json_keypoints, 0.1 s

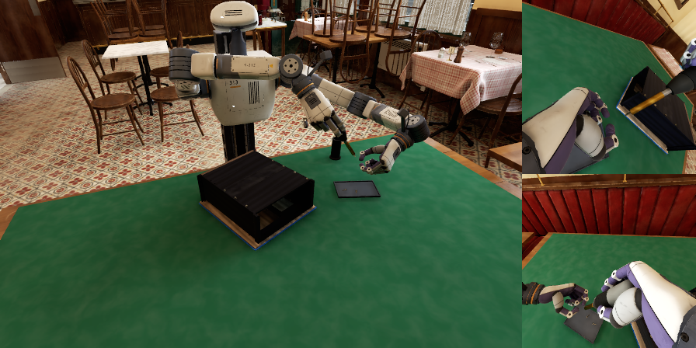R 612 169 1041, -2 61 -79, 98 -14 -14, 25, tips 15 24 124, 23 62 126, 6 65 125, -11 44 56, -22 41 51. L 608 264 890, -49 -77 -40, -87 40 29, 5, tips 18 -33 106, 18 -62 108, 6 -44 74, -10 -40 65, -21 -40 59. Base. Camera 1362 -284 1441, -81 22 -55, 29 96 -4
{"right": {"points": [614.0, 95.4, 1136.0, 589.5, 171.9, 1044.1, 633.6, 165.4, 1038.0], "thumb": [15.2, 23.7, 123.9], "index": [23.4, 61.9, 125.6], "middle": [6.0, 65.4, 125.3], "ring": [-10.6, 43.6, 55.8], "little": [-21.9, 41.4, 50.8]}, "left": {"points": [666.9, 356.7, 937.3, 596.9, 268.7, 893.4, 618.5, 258.7, 886.2], "thumb": [17.5, -32.8, 105.9], "index": [18.1, -61.6, 107.5], "middle": [5.9, -43.8, 73.6], "ring": [-9.8, -40.1, 65.5], "little": [-21.2, -39.6, 59.0]}, "base": [0.0, 0.0, 0.000]}

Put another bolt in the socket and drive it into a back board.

{"right": {"points": [608.3, 68.8, 1144.5, 590.6, 139.8, 1048.2, 620.2, 135.3, 1044.2], "thumb": [16.8, 48.3, 116.9], "index": [21.7, 51.9, 122.5], "middle": [5.9, 51.8, 119.9], "ring": [-10.8, 43.7, 55.5], "little": [-21.4, 41.3, 51.2]}, "left": {"points": [675.2, 344.6, 939.2, 598.0, 269.9, 884.2, 619.1, 257.5, 877.5], "thumb": [17.6, -32.8, 105.9], "index": [18.2, -60.6, 107.5], "middle": [5.9, -43.9, 74.1], "ring": [-9.8, -40.2, 65.6], "little": [-21.2, -39.7, 59.0]}, "base": [0.0, 0.1, 0.000]}
